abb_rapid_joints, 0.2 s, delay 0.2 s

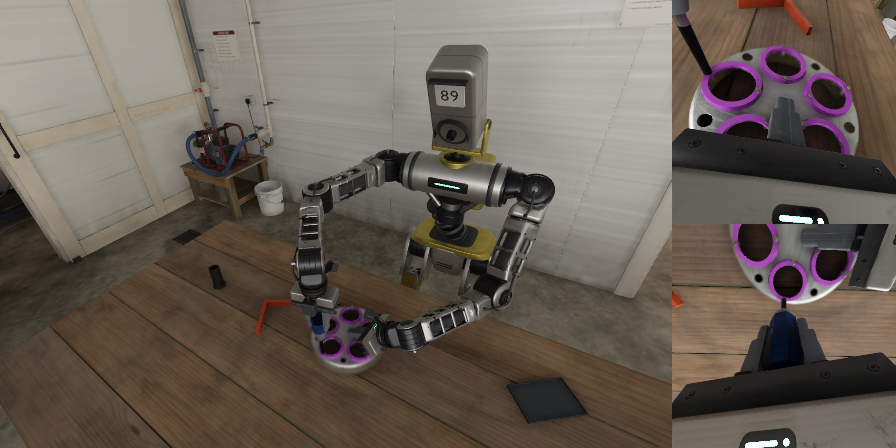R joints 87 22 -89 59 87 -89 22, 575 -161 166, 1 0 -100, -25 97 -1, 33. L joints 34 -3 -32 62 69 -68 108, 476 -124 49, -3 -86 -51, -100 4 -1, 0. Torso joints 402. Base. Camera 1021 246 854, -68 -50 -54, -55 83 -7
T_ROB_R: MoveAbsJ [87.0,22.3,-88.5,59.1,87.2,-88.7,22.4], vmax, fine, tool0;
T_ROB_R: g_MoveTo 33.3;
T_ROB_L: MoveAbsJ [33.9,-3.4,-32.1,62.4,69.5,-68.2,108.0], vmax, fine, tool0;
T_ROB_L: g_MoveTo 0.0;
Set_torso [401.7];
Set_base [0.0,0.0,0.0];

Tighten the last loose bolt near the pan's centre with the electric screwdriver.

T_ROB_R: MoveAbsJ [87.4,22.4,-88.1,59.1,87.6,-89.4,22.3], vmax, fine, tool0;
T_ROB_R: g_MoveTo 23.3;
T_ROB_L: MoveAbsJ [33.9,-3.4,-32.4,61.9,69.0,-68.2,108.1], vmax, fine, tool0;
T_ROB_L: g_MoveTo 0.4;
Set_base [-0.1,0.0,0.0];
